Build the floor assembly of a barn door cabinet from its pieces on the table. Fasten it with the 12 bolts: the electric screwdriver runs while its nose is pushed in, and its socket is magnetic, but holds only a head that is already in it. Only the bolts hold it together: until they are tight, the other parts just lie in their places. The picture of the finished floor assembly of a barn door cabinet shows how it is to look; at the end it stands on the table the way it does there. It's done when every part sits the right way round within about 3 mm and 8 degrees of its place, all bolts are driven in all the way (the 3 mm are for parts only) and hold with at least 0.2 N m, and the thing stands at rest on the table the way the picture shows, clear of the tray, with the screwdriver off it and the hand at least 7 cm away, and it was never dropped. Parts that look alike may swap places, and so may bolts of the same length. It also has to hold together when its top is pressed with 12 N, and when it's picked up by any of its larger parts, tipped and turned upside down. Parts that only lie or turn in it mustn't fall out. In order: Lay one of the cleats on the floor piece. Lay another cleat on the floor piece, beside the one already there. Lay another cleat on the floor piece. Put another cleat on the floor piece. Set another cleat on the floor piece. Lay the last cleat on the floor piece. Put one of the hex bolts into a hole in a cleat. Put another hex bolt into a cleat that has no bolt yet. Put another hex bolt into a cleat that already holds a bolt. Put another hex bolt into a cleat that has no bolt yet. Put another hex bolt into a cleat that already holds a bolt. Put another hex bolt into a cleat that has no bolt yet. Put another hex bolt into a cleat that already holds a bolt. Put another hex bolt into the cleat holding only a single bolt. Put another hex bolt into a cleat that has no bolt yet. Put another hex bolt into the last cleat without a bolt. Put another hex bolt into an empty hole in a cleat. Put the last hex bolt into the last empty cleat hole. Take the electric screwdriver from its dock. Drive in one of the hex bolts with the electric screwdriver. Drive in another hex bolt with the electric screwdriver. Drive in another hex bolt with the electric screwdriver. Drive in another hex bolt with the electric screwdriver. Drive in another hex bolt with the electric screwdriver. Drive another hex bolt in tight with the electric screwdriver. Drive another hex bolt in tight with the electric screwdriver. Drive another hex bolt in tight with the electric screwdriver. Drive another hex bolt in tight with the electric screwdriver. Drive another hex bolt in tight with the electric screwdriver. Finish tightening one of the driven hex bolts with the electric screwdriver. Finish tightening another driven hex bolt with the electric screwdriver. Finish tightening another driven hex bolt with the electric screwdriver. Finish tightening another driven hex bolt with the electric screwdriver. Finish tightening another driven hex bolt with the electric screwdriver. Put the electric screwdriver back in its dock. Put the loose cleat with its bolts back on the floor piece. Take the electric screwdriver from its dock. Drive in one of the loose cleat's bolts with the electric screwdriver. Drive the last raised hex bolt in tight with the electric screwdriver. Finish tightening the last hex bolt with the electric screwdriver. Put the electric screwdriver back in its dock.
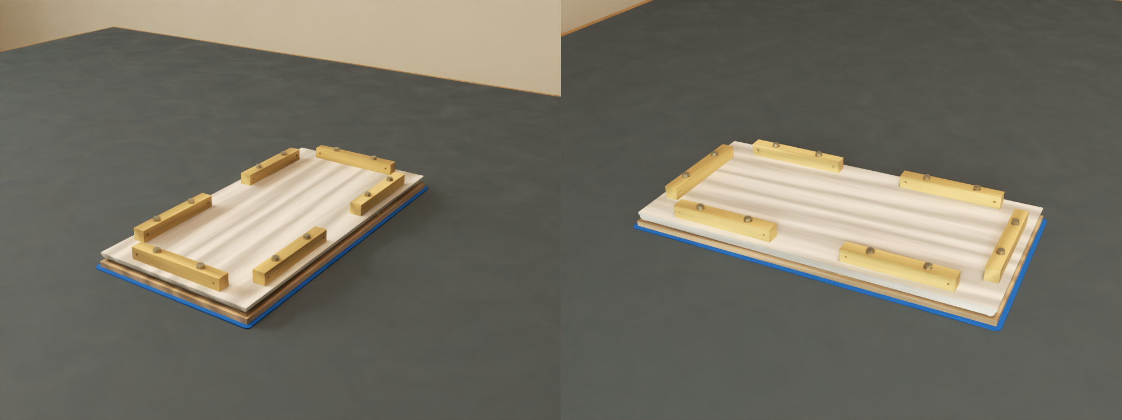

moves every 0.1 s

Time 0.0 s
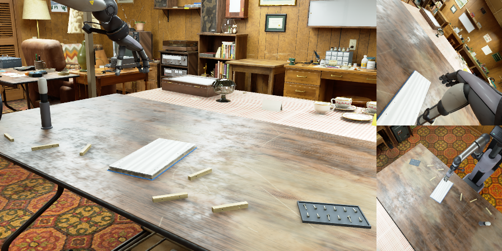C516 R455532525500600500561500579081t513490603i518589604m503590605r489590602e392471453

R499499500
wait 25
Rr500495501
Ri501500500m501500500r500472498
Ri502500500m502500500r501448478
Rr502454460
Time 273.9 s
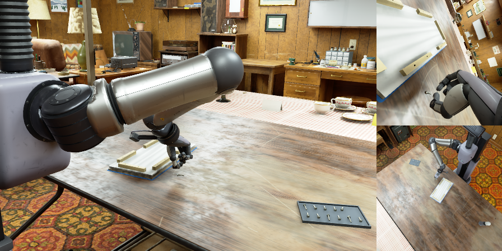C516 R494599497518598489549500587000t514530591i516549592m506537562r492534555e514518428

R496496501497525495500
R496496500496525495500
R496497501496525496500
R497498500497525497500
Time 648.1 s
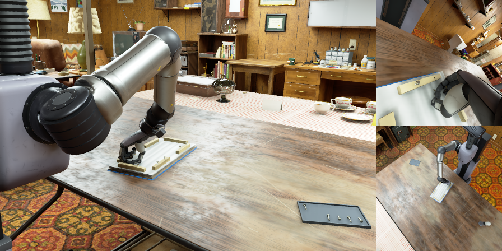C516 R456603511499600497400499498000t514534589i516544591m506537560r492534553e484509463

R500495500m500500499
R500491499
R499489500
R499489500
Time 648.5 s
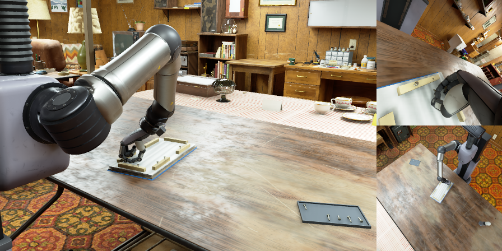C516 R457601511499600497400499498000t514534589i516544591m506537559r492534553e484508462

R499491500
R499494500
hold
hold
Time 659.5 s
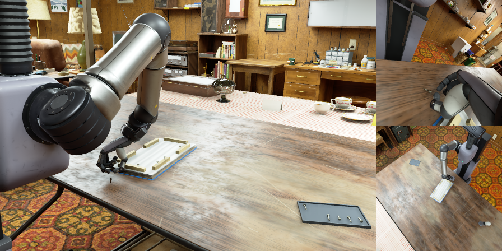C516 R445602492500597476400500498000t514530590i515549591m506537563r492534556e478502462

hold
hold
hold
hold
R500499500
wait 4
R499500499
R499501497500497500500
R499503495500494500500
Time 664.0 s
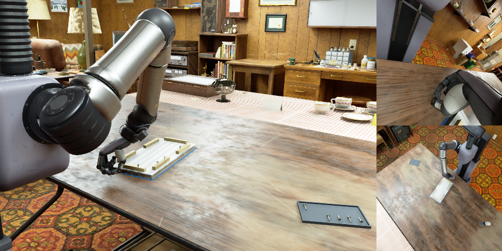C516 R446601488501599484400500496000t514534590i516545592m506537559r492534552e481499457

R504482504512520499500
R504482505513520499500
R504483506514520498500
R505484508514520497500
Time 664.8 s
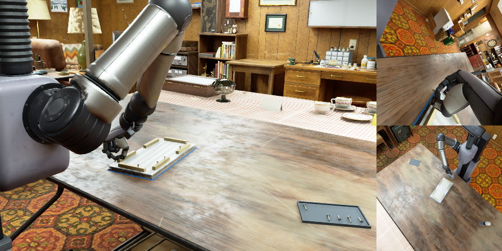C516 R449592493506599512406501535000t514534590i516545591m506537559r492534552e490491439

R506491516519508491500
R505493516520504491500
R505496517520498491500
R504498516520494491500
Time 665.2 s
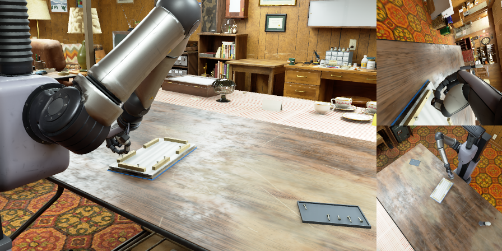C516 R451589499517593533410502543000t514534590i516545591m506537559r492534552e495493435

R504501515519490491500
R503503513519487492500
R502505510518485494500i500499500
R502506508517483495500
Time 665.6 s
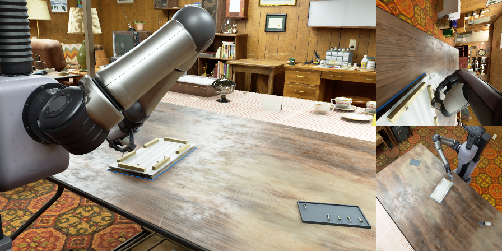C516 R453589504520584551406502534000t514534590i516545591m506537559r492534552e502501434

R502507505515482496500
R501507503515482497500
R500506501512485498500
R500505500510489499500
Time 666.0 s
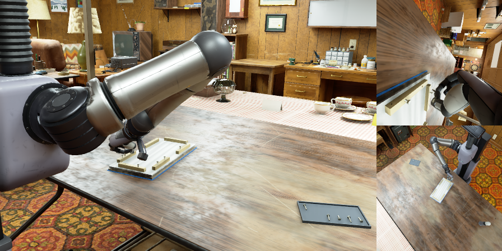C516 R453591506511572569401502514000t514534590i516545592m506537559r492534552e510512430

R500503500506493499500
hold
hold
hold
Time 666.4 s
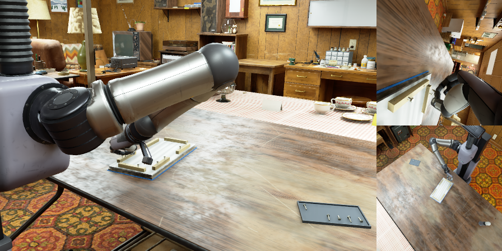C516 R453592506507568573400502508000t514534590i516545592m506537559r492534552e512516428

hold
R499500500
Rt501501499
hold
hold
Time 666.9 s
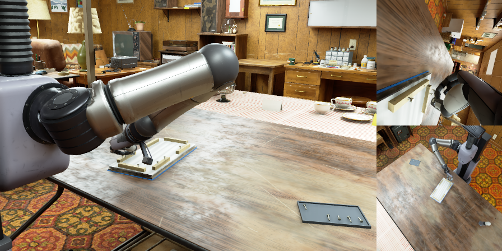C516 R453592506507568573400502508000t515534590i516545592m506537559r492534552e512516428

hold
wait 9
Ri500499499
hold
hold
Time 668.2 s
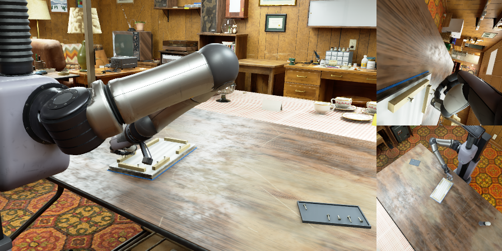C516 R453592506507568573400502508000t515534590i516545591m506537559r492534552e512516428

hold
Rt499501500
hold
hold
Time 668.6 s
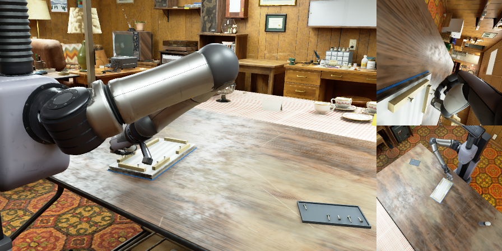C516 R453592506507568573400502508000t515534590i516545591m506537559r492534552e512516428

hold
R499501500502500500500
R498503499509500500500
R498506498515500500500
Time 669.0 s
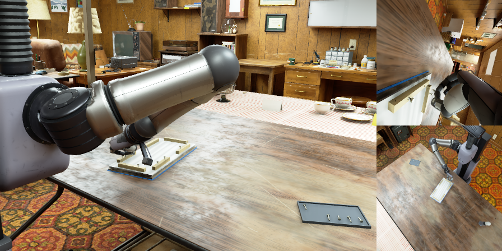C516 R453592507507566574400502508000t514534590i516545591m506537559r492534552e513518428

R498508497521501500500
R499509497523501499500
R499510497524501499500
R500509497521501499500t501501500
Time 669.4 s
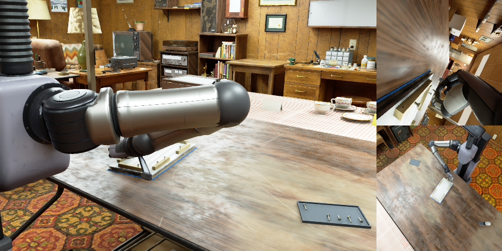C516 R453594506508548587400500509000t514534590i516545591m506537559r492534552e518536420

R500506497514501499500
hold
Rt500501499
R499500500501500500500
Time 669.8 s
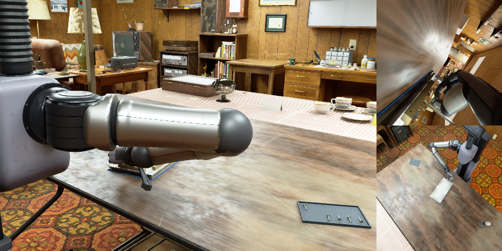C516 R453595506509537592400500510000t515534590i516545591m506537559r492534552e518546415

hold
hold
hold
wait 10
Ri500499500
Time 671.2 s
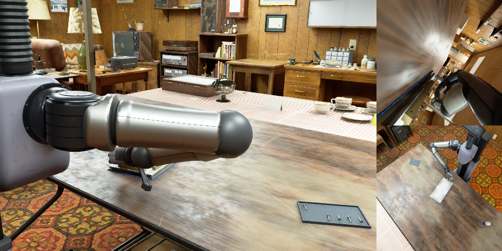C516 R453595506509537593400500510000t515534590i516545591m506537559r492534552e518546414

hold
hold
hold
hold
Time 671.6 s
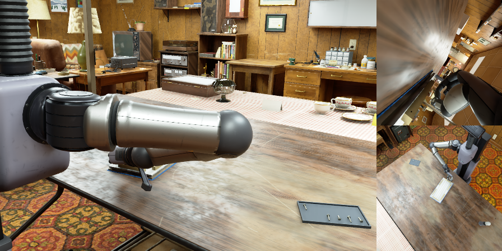C516 R453595506509537593400500510000t515534590i516545592m506537559r492534552e518546414

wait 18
R499501501
R499502501
Rt500501500
R500503501
hold
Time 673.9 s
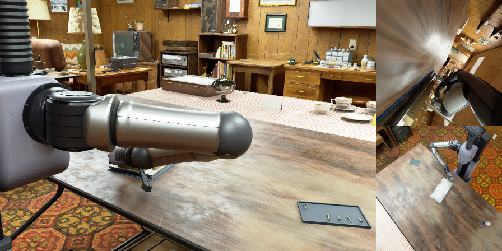C516 R453596506509536593400500510000t515534590i516545592m506537559r492534552e518547414

R500503501
R499503500i500498499
R499503500
hold
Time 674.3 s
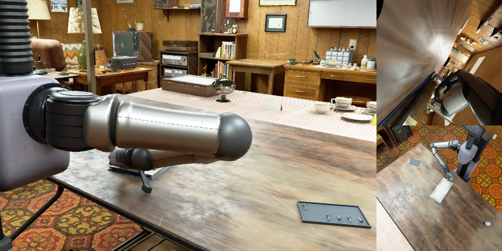C516 R453597506509537593400500510000t514534590i516544592m506537559r492534552e518548414

R499501500
hold
hold
hold
hold
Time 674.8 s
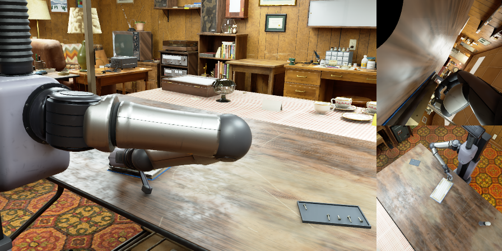C516 R453597506509537593400500510000t514534590i516544592m506537559r492534552e518548414

hold
hold
hold
hold
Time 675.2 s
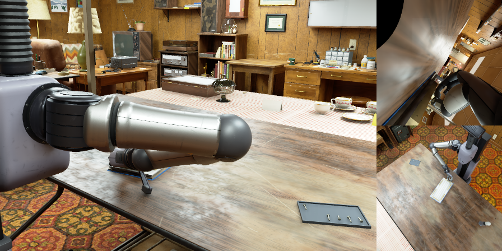C516 R453597506509537593400500510000t514534590i516544592m506537559r492534552e518548414

Ri500499500
Rt500499500i500501500
Rt500497500i500503500
Rt500496500i499504500
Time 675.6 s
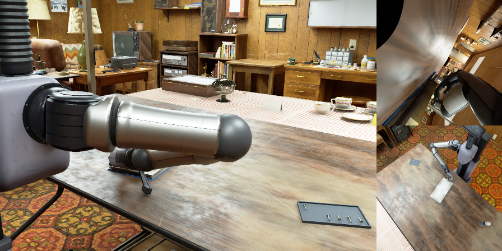C516 R453597506509537593400500510000t514533590i516546592m506537559r492534552e518548414

Rt500496500i499505500m500500501r500500501
Rt500497500m500500502r500500502
Rm500500503r500500503
Ri500501500
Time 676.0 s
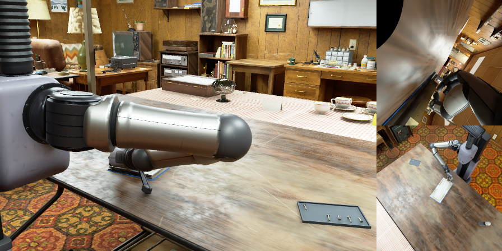C516 R453597506509537593400500510001t514529590i515550592m506537561r492534554e518548414

Rt500499500
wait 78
R499499500
R499496499498500500500
R499493497495500500500
R498488495491500501500
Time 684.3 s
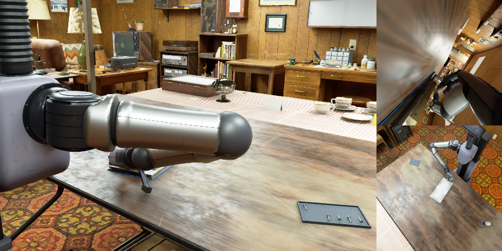C516 R453597505509538592400500510002t514529590i515550592m506537562r492534555e518546415

R498485495487500501500
R498482496485500501500
R499482497485500501500
R500485498487500501500
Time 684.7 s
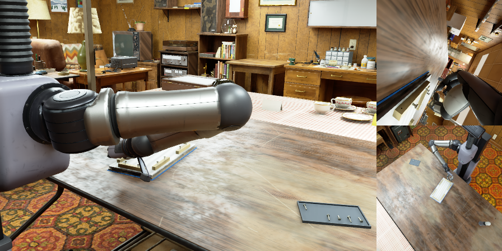C516 R453592504508551586400500509002t514529590i515550592m506537562r492534555e518532419

R500489499490500500500
R500494499494501500500
R499497500
hold
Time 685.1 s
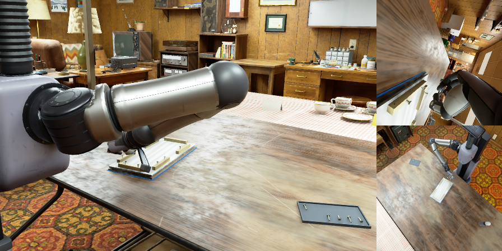C516 R453590503508558581401500510002t514529590i515550592m506537562r492534555e516524421

R499499500500500500500
hold
hold
B500498501
B498490506
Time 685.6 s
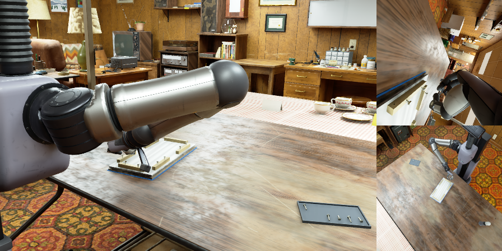C516 R453590503508558581400500510002t514529590i515550592m506537562r492534555e516524421

B495477513
B492463521
B490451527
B489442531
